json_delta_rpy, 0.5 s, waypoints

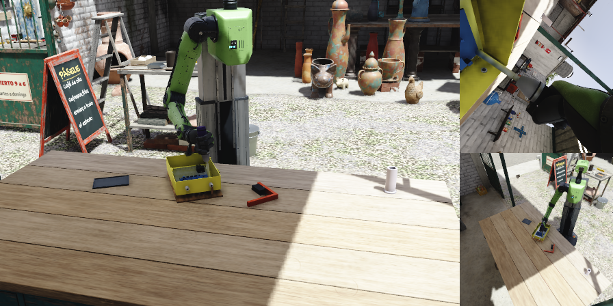R 556 -318 957, 85 -52 7, 51 85 12, 0, tips 37 65 102, 19 34 73, 5 33 72, -9 30 65. Base. Camera 2179 -751 1590, -88 30 -37, 34 94 -3

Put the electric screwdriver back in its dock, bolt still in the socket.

{"arm": {"position": {"x": -9.8, "y": -2.8, "z": -10.4}, "rotation": {"roll": 0.3, "pitch": -2.6, "yaw": 1.1}, "thumb": {"thumb_x": -2.5, "thumb_y": 8.6, "thumb_z": -5.2}, "index": {"index_x": 2.1, "index_y": 10.0, "index_z": -19.0}, "middle": {"middle_x": 0.2, "middle_y": 11.9, "middle_z": -15.6}, "ring": {"ring_x": -0.1, "ring_y": 12.2, "ring_z": -15.6}}, "base": {"forward": 0.1, "left": 0.0, "turn_left": 0.0}}
